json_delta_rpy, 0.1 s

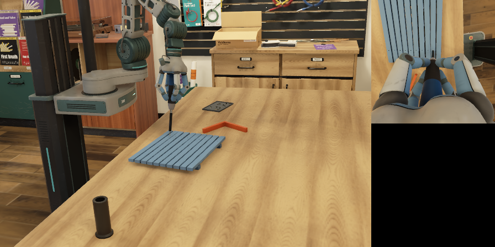R 416 -74 935, -4 -24 -97, -60 78 -17, 25, tips 0 -22 155, 21 0 155, 0 21 155, -22 0 155. Base. Camera 994 -1666 1400, -30 90 -32, 95 30 -5

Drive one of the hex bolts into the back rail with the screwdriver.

{"arm": {"rotation": {"roll": 0.3, "pitch": 0.0, "yaw": 0.0}, "grip": 0.06, "ring": {"ring_x": 1.0, "ring_y": 0.0, "ring_z": 0.0}}}
